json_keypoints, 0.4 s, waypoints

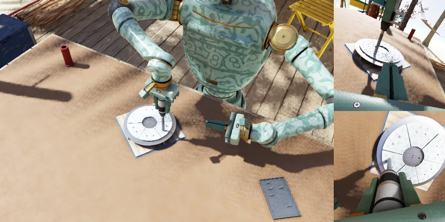R 537 -45 175, 0 1 -100, 1 -100 -1, 33. L 473 122 117, 16 -98 -13, -97 -18 15, 2. Base. Camera 1157 340 976, -57 -34 -75, -51 86 0
{"right": {"points": [536.7, -45.8, 294.6, 536.7, -18.3, 174.8, 537.1, -70.9, 174.3]}, "left": {"points": [453.2, 239.0, 132.7, 461.9, 119.7, 118.3, 483.7, 123.8, 115.0]}, "base": [0.0, 0.0, 0.000]}

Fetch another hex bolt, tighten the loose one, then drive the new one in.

{"right": {"points": [536.9, -45.7, 293.7, 536.8, -23.6, 173.9, 537.1, -66.2, 173.6]}, "left": {"points": [449.1, 226.2, 127.9, 454.5, 106.0, 119.8, 479.5, 109.8, 119.6]}}
